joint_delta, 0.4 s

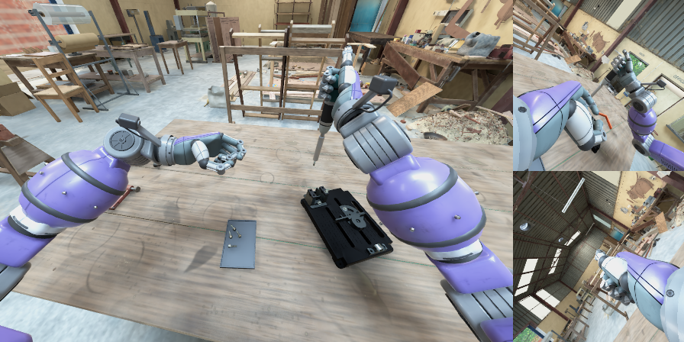R joints 75 27 -38 116 -6 -45 137, 625 -29 422, 57 81 14, 80 -58 13, 0, tips 54 100 78, 22 35 61, 5 32 59, -12 29 55. L joints 54 55 -20 113 122 -53 26, 444 98 287, -39 -89 -23, -92 40 -1, 4, tips 18 -33 106, 18 -62 108, 6 -43 74, -10 -40 66. Torso joints 388. Base. Head 10 42. Camera 182 15 514, 73 13 -67, 18 -98 0

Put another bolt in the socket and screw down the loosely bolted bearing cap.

R393520549454407603546500t500500500i500502498m500504497r500503497 L518558481560407553571501t500500500i500500500m500500499r500500500 T501 B500500500
